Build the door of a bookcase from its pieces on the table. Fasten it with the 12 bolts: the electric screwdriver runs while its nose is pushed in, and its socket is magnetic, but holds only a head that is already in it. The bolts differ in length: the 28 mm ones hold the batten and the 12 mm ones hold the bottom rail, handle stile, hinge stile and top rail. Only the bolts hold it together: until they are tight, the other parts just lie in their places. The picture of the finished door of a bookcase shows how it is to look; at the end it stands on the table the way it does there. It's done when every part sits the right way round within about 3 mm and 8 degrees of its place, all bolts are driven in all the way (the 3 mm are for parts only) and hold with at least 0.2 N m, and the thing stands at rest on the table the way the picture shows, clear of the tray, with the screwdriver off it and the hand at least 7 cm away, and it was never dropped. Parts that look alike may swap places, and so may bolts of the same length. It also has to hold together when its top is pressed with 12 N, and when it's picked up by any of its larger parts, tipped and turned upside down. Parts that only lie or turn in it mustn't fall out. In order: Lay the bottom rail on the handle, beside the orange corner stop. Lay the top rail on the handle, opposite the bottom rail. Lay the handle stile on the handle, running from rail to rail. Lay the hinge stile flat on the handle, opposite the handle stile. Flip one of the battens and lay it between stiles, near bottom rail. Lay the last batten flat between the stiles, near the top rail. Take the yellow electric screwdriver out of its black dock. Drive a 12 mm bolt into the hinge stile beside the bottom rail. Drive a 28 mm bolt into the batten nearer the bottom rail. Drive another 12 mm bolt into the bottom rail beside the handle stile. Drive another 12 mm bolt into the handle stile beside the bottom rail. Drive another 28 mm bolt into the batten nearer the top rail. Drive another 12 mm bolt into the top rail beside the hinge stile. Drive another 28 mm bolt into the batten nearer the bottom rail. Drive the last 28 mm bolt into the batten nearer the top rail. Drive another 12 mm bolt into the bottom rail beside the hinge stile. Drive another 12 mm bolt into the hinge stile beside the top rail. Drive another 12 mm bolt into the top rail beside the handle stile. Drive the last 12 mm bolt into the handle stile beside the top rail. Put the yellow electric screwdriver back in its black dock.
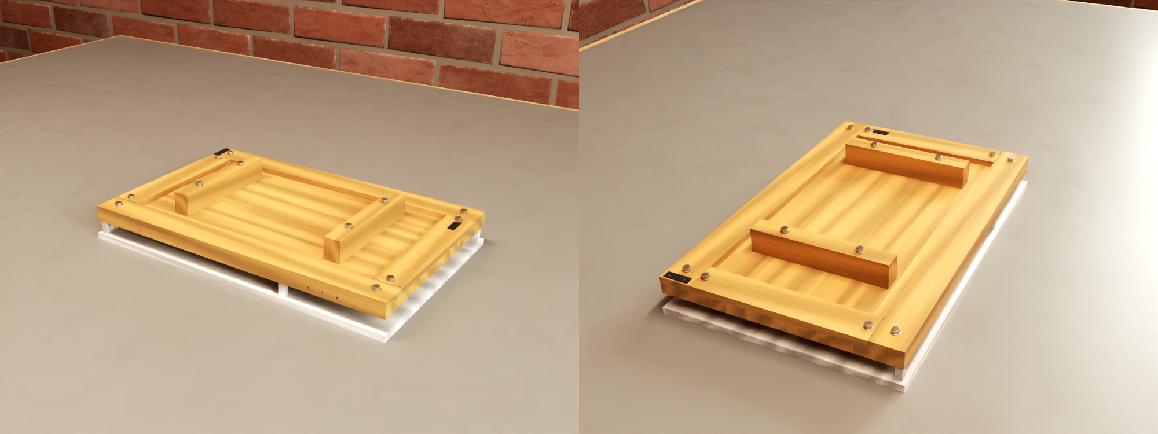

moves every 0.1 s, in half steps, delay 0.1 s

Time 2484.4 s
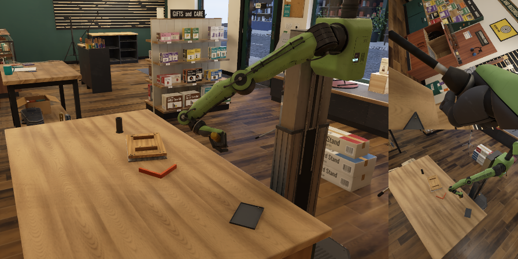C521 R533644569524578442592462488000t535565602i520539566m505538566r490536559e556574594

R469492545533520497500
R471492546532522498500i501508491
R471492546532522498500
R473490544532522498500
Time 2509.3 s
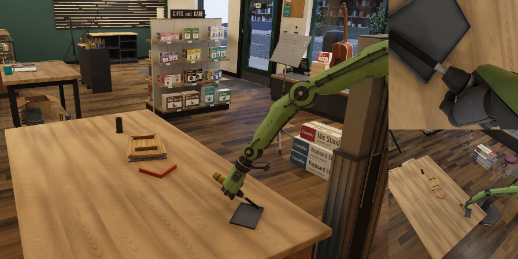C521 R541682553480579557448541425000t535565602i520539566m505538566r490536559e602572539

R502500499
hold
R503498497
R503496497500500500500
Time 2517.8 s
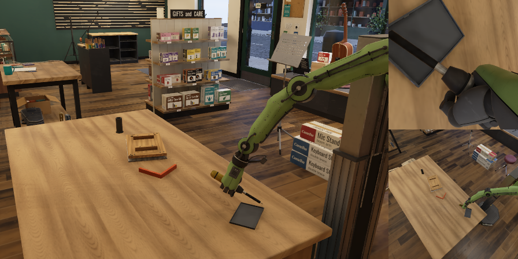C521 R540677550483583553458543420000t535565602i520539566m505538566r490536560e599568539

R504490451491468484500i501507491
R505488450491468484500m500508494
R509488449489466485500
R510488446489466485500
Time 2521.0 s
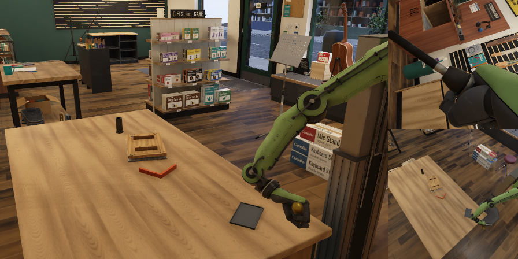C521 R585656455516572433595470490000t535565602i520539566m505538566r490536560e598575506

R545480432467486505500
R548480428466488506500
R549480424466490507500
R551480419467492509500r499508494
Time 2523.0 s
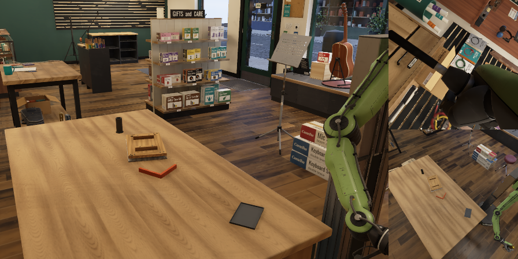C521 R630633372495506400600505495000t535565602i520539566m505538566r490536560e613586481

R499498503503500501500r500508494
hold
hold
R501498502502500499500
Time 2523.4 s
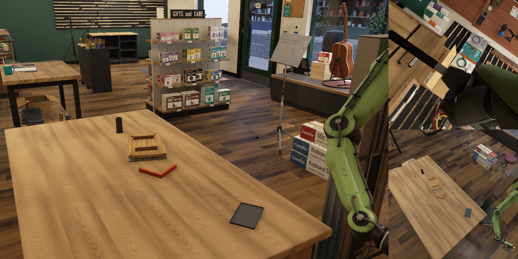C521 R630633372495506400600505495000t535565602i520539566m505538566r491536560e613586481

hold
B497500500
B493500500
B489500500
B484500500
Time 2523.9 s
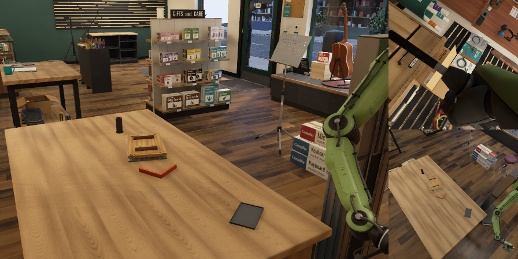C521 R629633373495506400600505495000t535565602i520539566m505538566r491536560e612586482

B479500500
B475500500
B471500500
B466500500
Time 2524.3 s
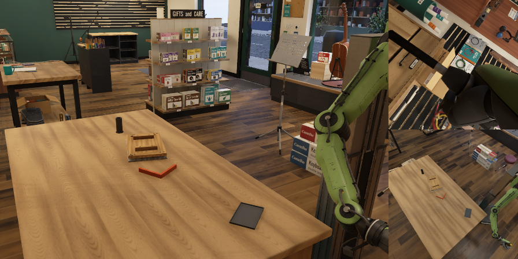C521 R624633381495506400600505495000t535565602i520539566m505538566r491536560e609586489

Ri501508491r499507494 B462500500
B458500500
B454500500
B450500500
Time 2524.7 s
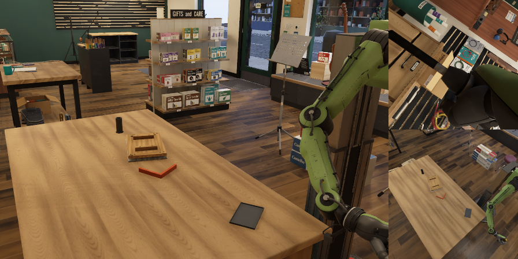C521 R616633395495506400600505495000t535565602i520539566m505538566r490536560e601586502

B447500500
B443500500
B440500500
B437500500
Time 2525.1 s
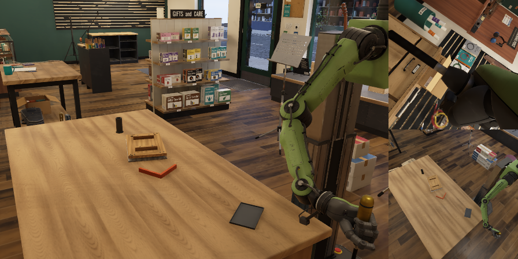C521 R605633415495506400600505495000t535565602i520539566m505538566r490536560e590586522

B435500500
B432500500
B430500500
B428500500
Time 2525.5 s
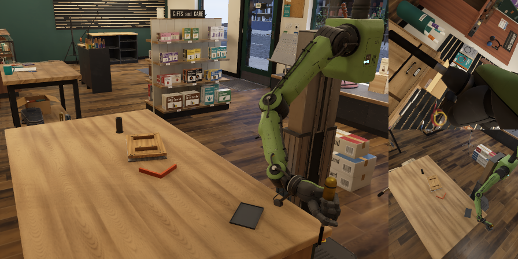C521 R592633439495506400600505495000t535565602i520539566m505538566r490536560e577586545

B426500500
B424500501
B423500501
B422500500
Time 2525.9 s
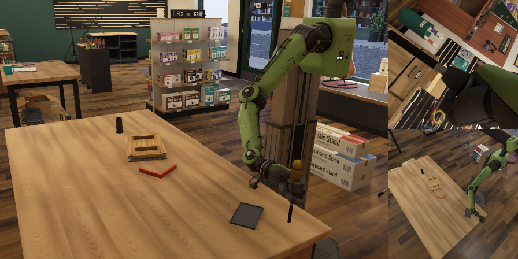C521 R577633466495506400600505495000t535565602i520539566m505538566r490536560e562586572

B422500500
B421500500
B421500500
B421500500
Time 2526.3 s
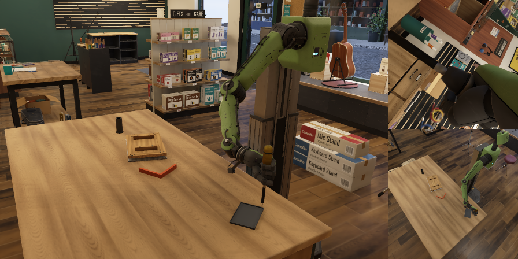C521 R561633495495506400600505495000t535565602i520539566m505538566r490536560e547586601

B422500500
B422500500
B424500500
B424500500
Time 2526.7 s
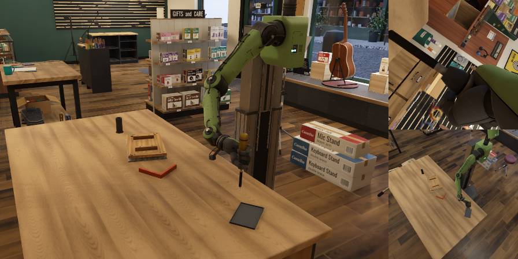C521 R545633524495506400600505495000t535565602i520539566m505538566r490536560e531586629

B426500500
B428500500
B430500500
B432500500
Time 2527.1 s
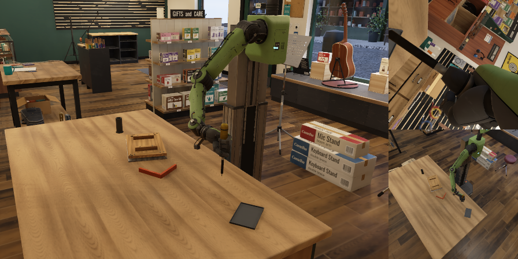C521 R530632551495506400600505495000t535565602i520539566m505538566r490536560e516586656

B435500500
B437500500
B440500500
B443500500
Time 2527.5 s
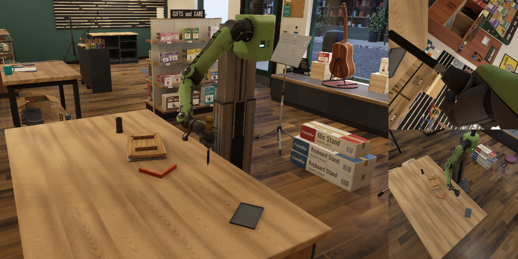C521 R517633574495506400600505495000t535565602i520539566m505538566r490536560e502586681

B447500500
B451500500
B454500500
B458500500
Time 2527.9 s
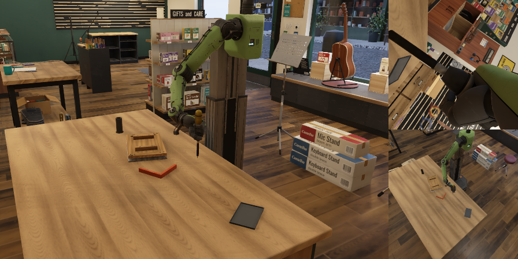C521 R507632593495506400600505495000t535565602i520539566m505538566r490536560e491586700

B462500500
B466500500
B470500500
Ri501508492 B475500500
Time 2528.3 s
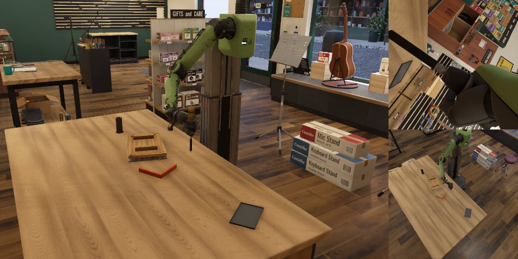C521 R499632607495506400600505495000t535565602i520539566m505538566r490536560e483586715

B479500500
B484500500
B489500500
B493500500
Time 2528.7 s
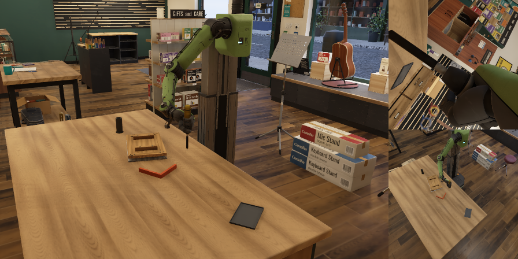C521 R495632614495506400600505495000t535565602i520539566m505538566r490536560e479586723

B497500499
R496500500 B500500492
R477504503502502499500 B501500480
R451508507503504501500 B500500466
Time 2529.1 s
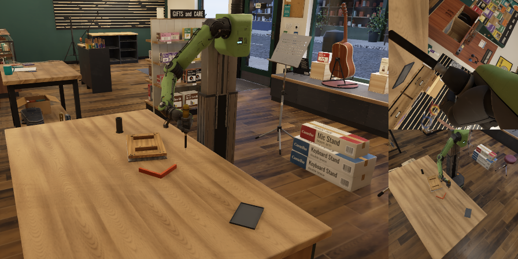C521 R492633616493506400600505494000t535565602i520539566m505538566r490536560e478586724

R431510515503504501500 B500500453
R425510522500506500500 B500500443
R431510526499506498500i501508491 B500500434
R442508526499506498500 B500500427
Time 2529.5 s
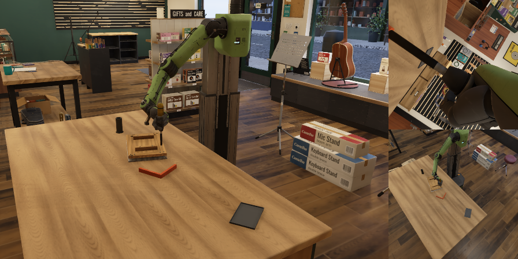C521 R454635632476507403597505476000t535565602i520539566m505538566r490536560e470585734

R452506526500506500500 B500500423
R464504523500506500500 B500500420
R479502517r500508494 B500500420
R491500510500502500500m500508495 B500500421
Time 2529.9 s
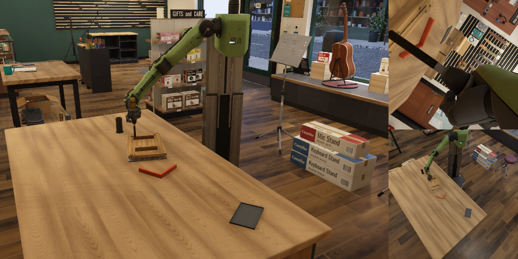C521 R414637667452506412588504452000t535565602i520539566m505538566r490536559e460585753

R502498499 B500500426
R512498487 B500500433
R522496474502498499500 B500500441
R529492464502496499500 B500500451
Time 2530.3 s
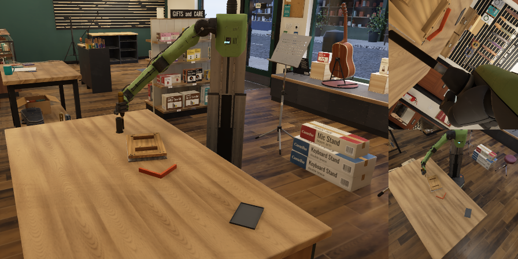C521 R392637700435506424576504435000t535565602i520539566m506538566r491536559e455585776

R536490455504496498500r499508494 B500500462
R543488446504494498500 B500500475
R548484439502494499500 B500500488
R549484441502494499500i500508492
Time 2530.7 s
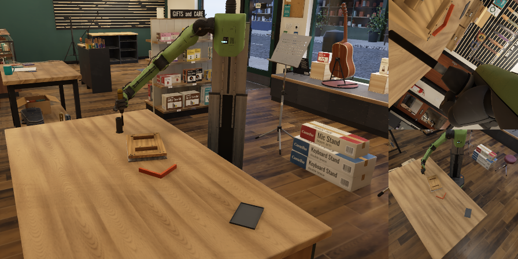C521 R391635707431507428572505431000t535565602i520539566m506538566r491536559e455585791

R543484452500496500500
R531490470
R518494486m500508494
hold
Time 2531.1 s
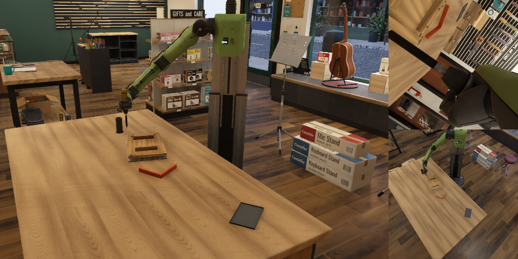C521 R399633698432506427573505432000t535565602i520539566m506538566r491536559e456586793

hold
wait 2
Rr499508494
hold
hold
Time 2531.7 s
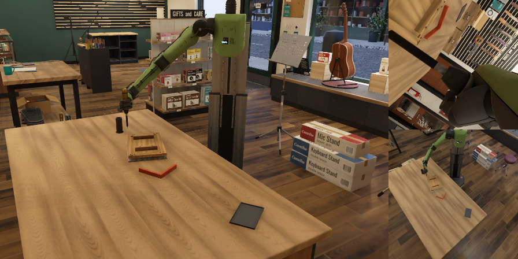C521 R399633698432507427574505433000t535565602i520539566m506538566r490536559e456586793

hold
R499490498500498500500i501508491
R498474496496494502500
R496476495495494504500
R497504497494502502500
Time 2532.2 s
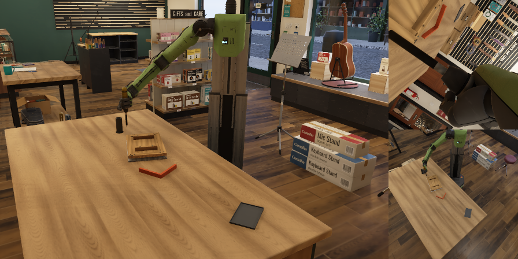C521 R399630697434504425575505434000t535565602i520539566m506538566r490536559e455585793

R500536500496510500500
R502554504499514498500
R499554509503514497500
R498544516505510496500
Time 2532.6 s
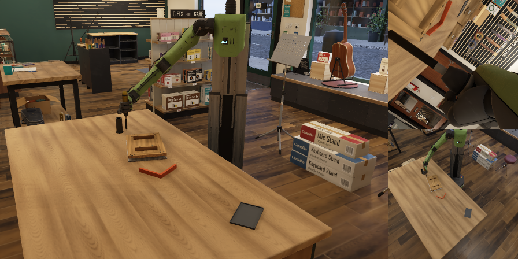C521 R398637698429502430570503429000t535565602i520539566m506538566r490536559e458590789

R498528516506506498500
Rm499508495
hold
hold
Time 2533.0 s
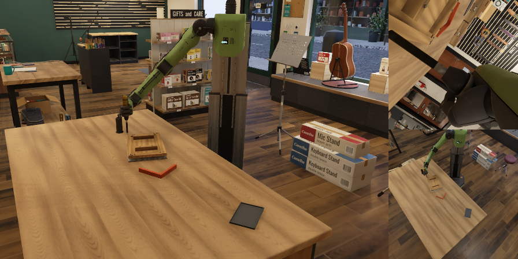C521 R398643700426505433568504426000t535565602i520539566m505538566r490536559e461592787

hold
Rr499508495
hold
hold
Rm500508494
Ri501508492
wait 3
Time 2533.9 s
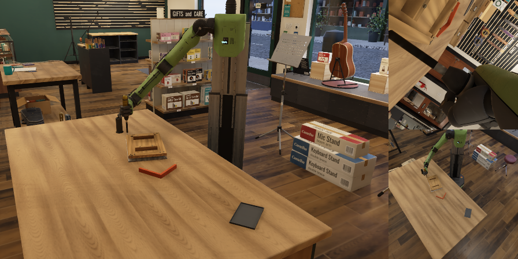C521 R398642700426505433568504426000t535565602i520539566m505538566r490536560e461592787

Rm501508494
hold
Rr500508494
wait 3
Rm499508494
hold
Rr499508494
